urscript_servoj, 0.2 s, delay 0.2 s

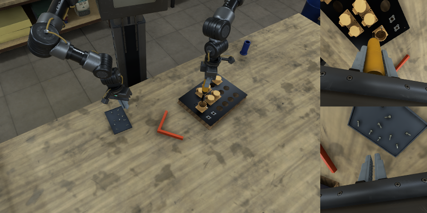R joints 86 29 -121 105 -45 -14 18, 495 -165 64, 13 21 -97, -59 -77 -24, 7. L joints 105 22 -123 89 -64 15 41, 577 222 204, 0 0 -100, 91 -42 0, 30. Torso joints 774. Base. Camera 1242 -256 1047, -56 21 -80, 31 95 3
servoj([1.5097, 0.5037, -2.1060, 1.8250, -0.7904, -0.2433, 0.3071]) # right
rq_move(239) # right
servoj([1.8395, 0.3919, -2.1397, 1.5501, -1.1096, 0.2576, 0.7104]) # left
rq_move(185) # left
set_torso([0.774])
set_base([0.000, 0.000, 0.0000])

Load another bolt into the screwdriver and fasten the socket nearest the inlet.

servoj([1.5205, 0.4189, -2.1315, 1.7274, -0.9647, -0.1483, 0.6126]) # right
rq_move(235) # right
rq_move(255) # left
set_torso([0.776])
set_base([0.000, 0.000, 0.0002])
